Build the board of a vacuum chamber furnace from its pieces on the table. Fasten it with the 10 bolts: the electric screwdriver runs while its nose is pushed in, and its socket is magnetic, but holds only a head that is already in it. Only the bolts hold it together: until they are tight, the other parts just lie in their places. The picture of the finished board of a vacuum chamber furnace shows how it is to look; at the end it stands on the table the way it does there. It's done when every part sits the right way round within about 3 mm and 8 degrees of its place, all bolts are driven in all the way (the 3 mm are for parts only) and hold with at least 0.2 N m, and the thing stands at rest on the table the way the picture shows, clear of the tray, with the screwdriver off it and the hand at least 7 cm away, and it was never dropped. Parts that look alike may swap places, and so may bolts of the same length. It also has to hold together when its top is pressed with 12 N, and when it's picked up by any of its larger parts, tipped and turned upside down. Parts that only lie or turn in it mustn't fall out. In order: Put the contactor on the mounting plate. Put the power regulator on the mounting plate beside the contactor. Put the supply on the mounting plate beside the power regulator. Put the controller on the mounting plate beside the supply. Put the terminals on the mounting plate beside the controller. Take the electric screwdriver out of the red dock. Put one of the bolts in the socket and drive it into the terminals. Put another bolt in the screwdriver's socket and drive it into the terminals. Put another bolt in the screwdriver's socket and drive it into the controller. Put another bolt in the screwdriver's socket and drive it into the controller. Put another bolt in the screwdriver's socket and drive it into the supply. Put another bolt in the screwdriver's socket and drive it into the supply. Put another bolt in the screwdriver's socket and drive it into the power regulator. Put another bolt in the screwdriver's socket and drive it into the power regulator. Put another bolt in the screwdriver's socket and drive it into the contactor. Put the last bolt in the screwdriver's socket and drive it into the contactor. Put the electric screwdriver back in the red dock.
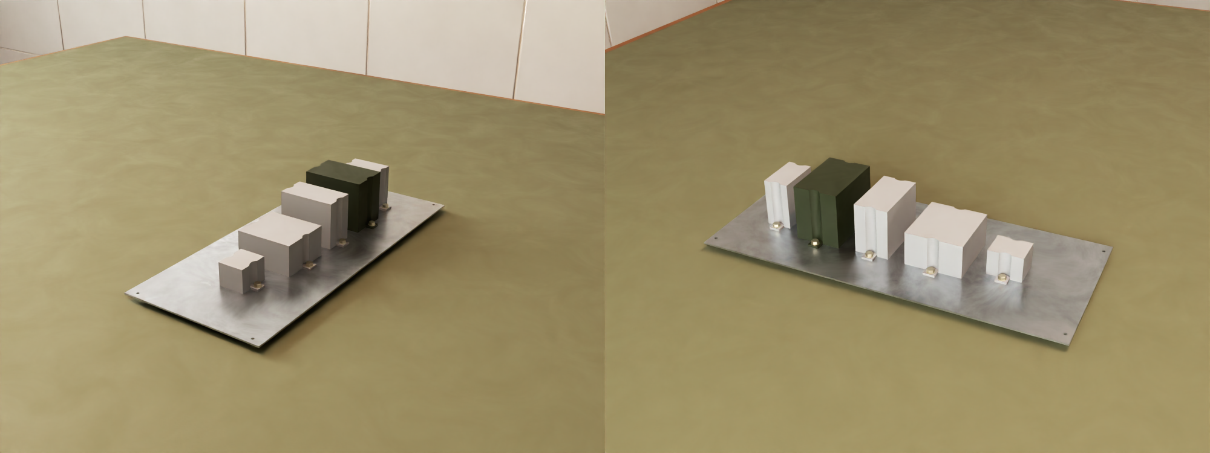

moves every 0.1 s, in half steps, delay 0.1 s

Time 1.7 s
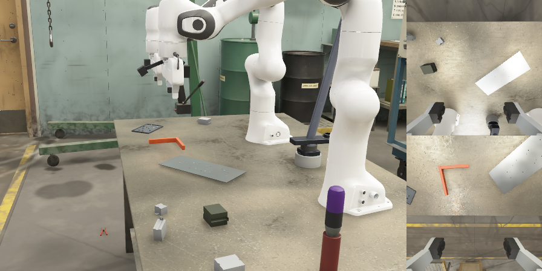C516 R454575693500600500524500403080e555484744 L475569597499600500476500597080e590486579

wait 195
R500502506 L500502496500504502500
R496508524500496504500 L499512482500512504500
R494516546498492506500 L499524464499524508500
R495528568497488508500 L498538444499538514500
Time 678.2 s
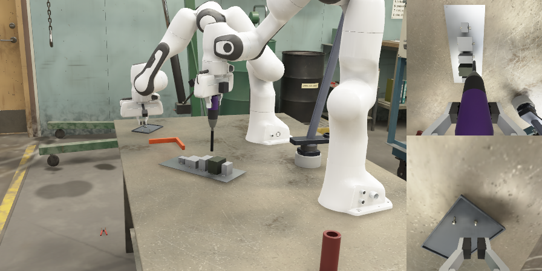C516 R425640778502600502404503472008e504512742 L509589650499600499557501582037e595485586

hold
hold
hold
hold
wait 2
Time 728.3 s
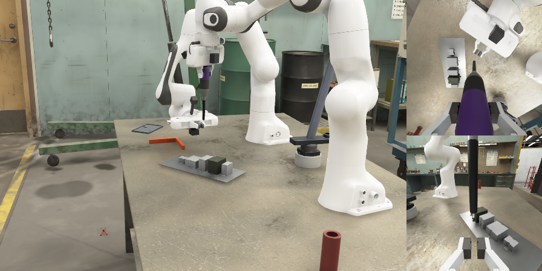C516 R497617686540500409409500460008e512504747 L501566680499600500557500582037e585490596

R499512468515500507500 L508478420
R501512442523498510500 L511480407
R504514418529498512500 L512482399
R508518402533498515500 L516494399
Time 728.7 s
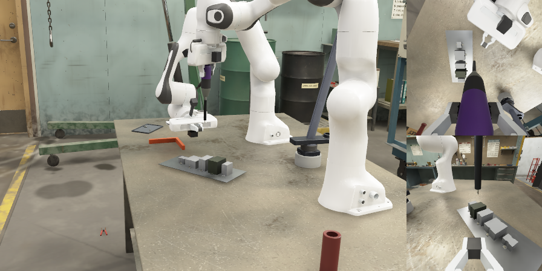C516 R497620678541514410409501459000e517501741 L503563662499600501557500582037e596485587

R510520396535500515500 L518508401
R508518396535500515500 L517528407e539494461
R510516396535500515500 L513546413
R508516404531500514500 L510564425
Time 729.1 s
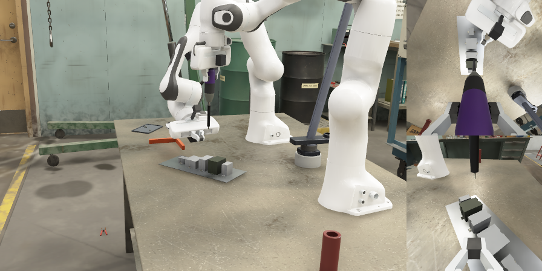C516 R498624656540540417410502457000e523499729 L506567641499600501557500582037e605483578

R506518420527500514500 L509578439
R502520444519500510500 L508582452
R503518466511500507500 L507580466
R499514486 L505570482
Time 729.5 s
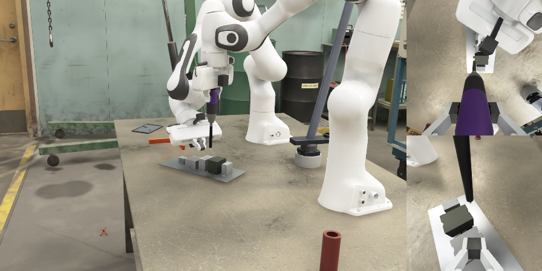C516 R500628640537556426410503457000e524501722 L508584629499600500557500582037e604483578

R500506494 L504560494
L502546498
L500532500
L500518500
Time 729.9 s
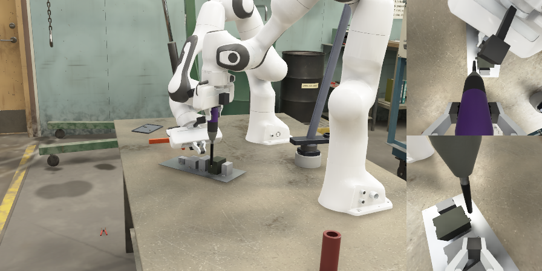C516 R500629639536557426410502457000e524501721 L508597627499600500557500582037e599484581

R500500500
hold
hold
hold
